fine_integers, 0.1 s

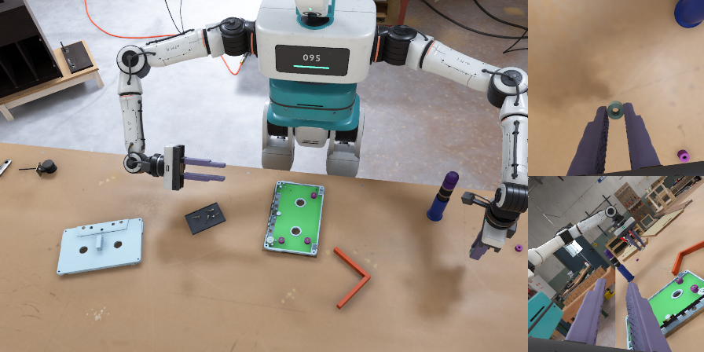R 408 -232 202, 1 100 0, 64 -1 -77, 28. L 506 498 84, 0 0 -100, -96 27 0, 21. Base. Camera 1151 72 1210, -59 -14 -80, -16 99 -5
40804,-23170,20192,-15038,-5421,-5527,2763,50571,49836,8436,-19029,24966,-65,2057,0,0,0

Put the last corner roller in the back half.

40816,-23166,20187,-15050,-5420,-5520,2763,49552,46518,9159,-17026,26440,-72,0,0,-5,-3
